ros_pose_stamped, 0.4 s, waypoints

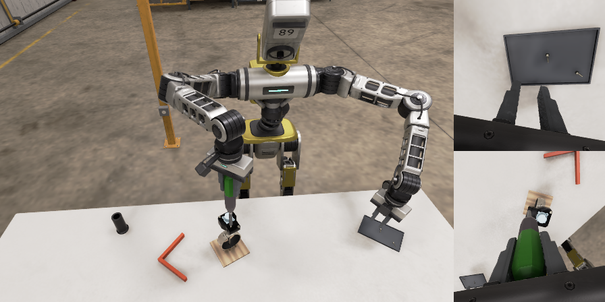R 534 -209 387, 1 0 -100, -58 -82 0, 31. L 463 340 77, -1 -11 -99, 83 55 -7, 25. Base. Camera 1019 -227 944, -76 2 -65, 5 100 -3
right_pose: {position: {x: 0.5342, y: -0.2092, z: 0.3873}, orientation: {x: 0.953, y: -0.304, z: 0.003, w: 0.001}}
right_gripper: {position: 0.0305}
left_pose: {position: {x: 0.4626, y: 0.3396, z: 0.0774}, orientation: {x: 0.469, y: 0.881, z: -0.051, w: 0.023}}
left_gripper: {position: 0.0250}
base: {forward: 0.0000, left: 0.0000, turn_left: 0.000}

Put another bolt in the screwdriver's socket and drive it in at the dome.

right_pose: {position: {x: 0.5337, y: -0.2088, z: 0.3890}, orientation: {x: 0.953, y: -0.304, z: 0.003, w: 0.001}}
right_gripper: {position: 0.0009}
left_pose: {position: {x: 0.4667, y: 0.3688, z: 0.0566}, orientation: {x: 0.342, y: 0.940, z: -0.005, w: 0.002}}
